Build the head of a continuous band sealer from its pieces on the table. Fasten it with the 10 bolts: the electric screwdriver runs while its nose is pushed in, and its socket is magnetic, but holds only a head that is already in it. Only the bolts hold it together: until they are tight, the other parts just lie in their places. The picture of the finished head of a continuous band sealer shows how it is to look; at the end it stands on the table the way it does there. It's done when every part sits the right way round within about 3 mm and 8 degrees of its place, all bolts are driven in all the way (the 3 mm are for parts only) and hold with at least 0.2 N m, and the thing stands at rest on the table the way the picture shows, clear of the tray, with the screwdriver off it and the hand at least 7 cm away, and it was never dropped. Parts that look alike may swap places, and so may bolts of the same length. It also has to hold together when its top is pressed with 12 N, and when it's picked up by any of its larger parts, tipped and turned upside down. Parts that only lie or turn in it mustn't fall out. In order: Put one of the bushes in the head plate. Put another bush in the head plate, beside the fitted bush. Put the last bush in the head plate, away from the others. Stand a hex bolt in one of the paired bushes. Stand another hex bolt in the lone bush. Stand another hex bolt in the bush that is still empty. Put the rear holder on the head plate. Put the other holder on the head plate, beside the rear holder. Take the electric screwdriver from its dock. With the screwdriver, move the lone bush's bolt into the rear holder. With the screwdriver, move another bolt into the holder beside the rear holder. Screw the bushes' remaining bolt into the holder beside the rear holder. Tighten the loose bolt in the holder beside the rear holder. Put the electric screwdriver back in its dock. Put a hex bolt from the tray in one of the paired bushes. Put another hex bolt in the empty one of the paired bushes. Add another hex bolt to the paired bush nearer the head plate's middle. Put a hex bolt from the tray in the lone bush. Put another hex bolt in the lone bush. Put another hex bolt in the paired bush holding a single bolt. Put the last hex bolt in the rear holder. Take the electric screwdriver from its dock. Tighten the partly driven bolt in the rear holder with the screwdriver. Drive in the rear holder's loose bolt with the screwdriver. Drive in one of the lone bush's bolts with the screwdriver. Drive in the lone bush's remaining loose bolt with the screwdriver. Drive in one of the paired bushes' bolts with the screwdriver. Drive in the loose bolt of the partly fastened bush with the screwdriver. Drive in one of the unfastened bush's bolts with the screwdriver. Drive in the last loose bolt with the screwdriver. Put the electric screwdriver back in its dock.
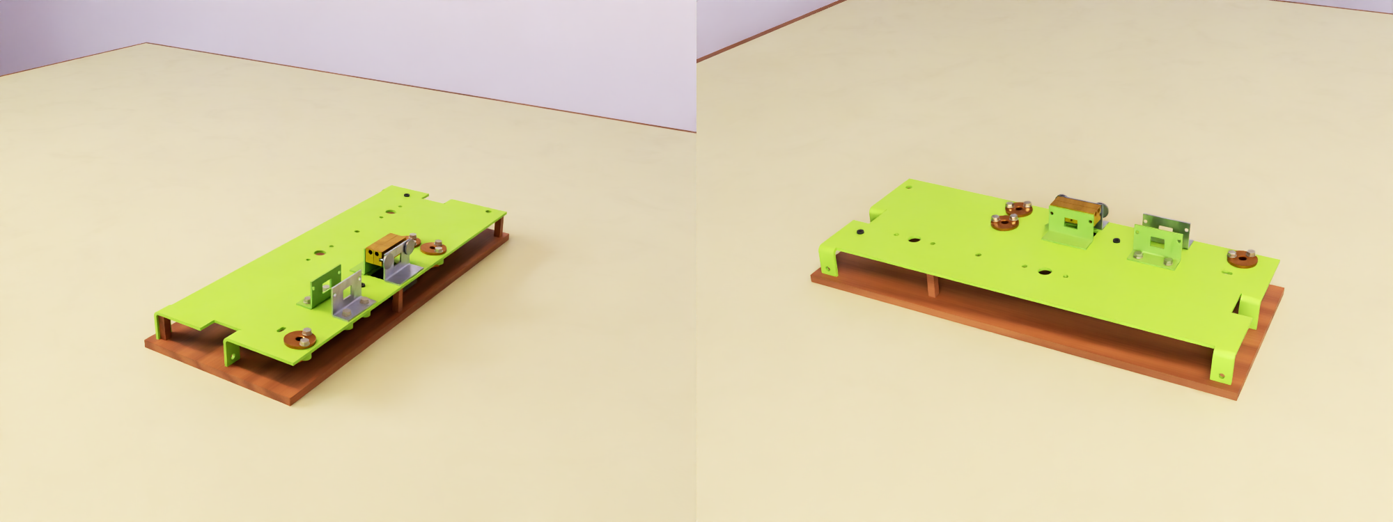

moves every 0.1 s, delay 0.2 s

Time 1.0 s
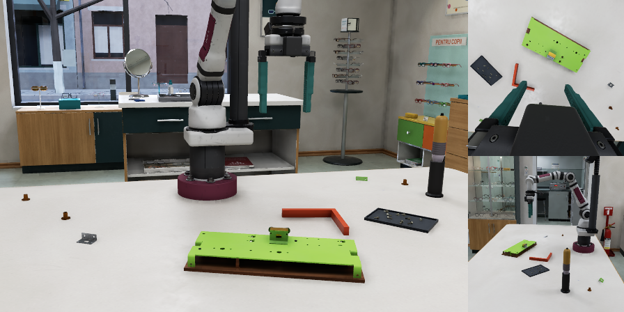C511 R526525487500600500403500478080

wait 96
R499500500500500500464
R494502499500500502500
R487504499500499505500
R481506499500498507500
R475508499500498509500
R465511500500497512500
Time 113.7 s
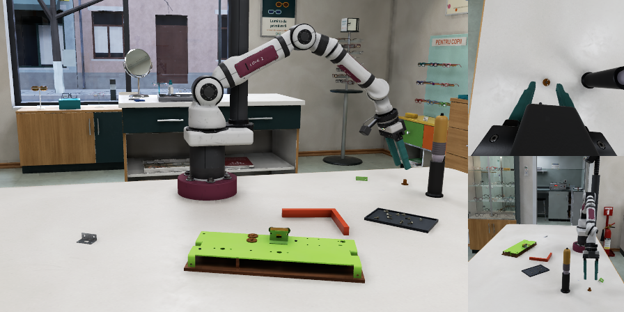C511 R632580608540591508520500402034

R501508500500514501500
R502510500500518501500
R502511500500520500500
R503510500499518499500
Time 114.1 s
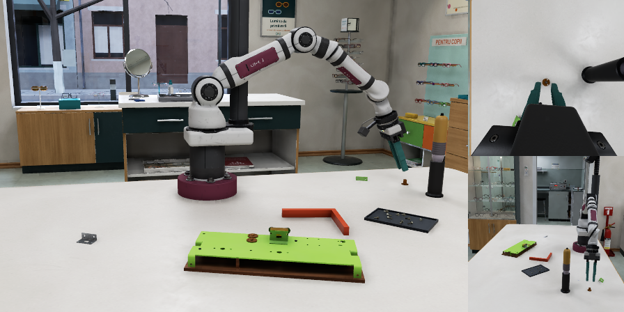C511 R632583608539592501503500400022

R502510500499514499500
R502511500500510499500
R502510500500507499500
R501508500500504499500
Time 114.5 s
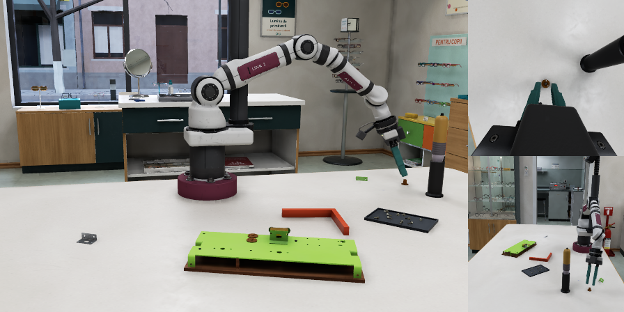C511 R633588608538592491479500402022

R501506500
R501505500
R501504499
R501503499500501500500
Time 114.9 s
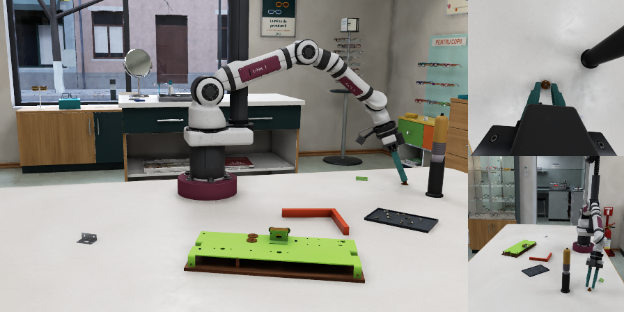C511 R633591608539592490474500403022

R501502500
hold
R500501500500500500479
R500501500
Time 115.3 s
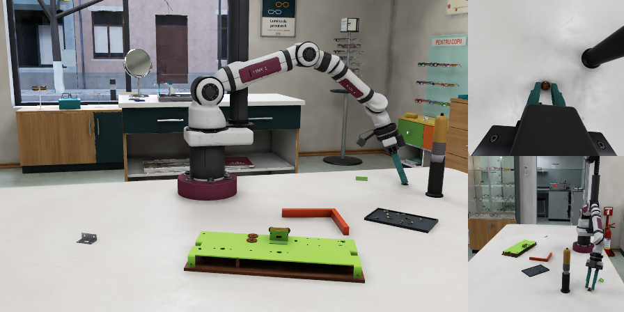C511 R634592608539592489473500404022

hold
hold
hold
hold
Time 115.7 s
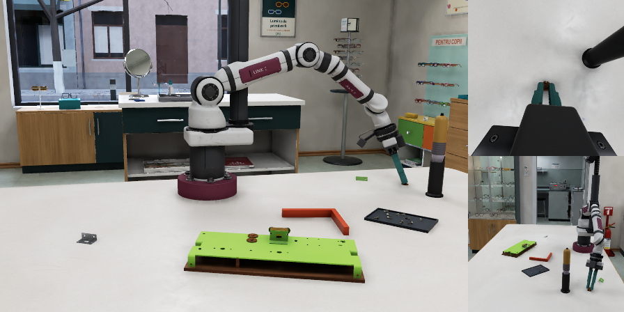C511 R634592608539592489473500404010

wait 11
R500499500
R499498500
R499497500
R500497500
R500495500499499500500
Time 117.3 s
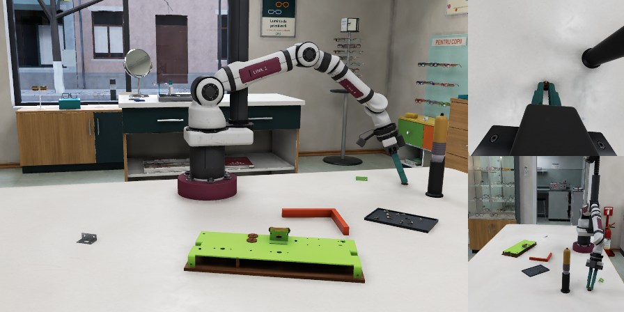C511 R634592608539592489473500404010

R499493500
R497490499498498501500
R494487497495496503500
R487488494490490506500
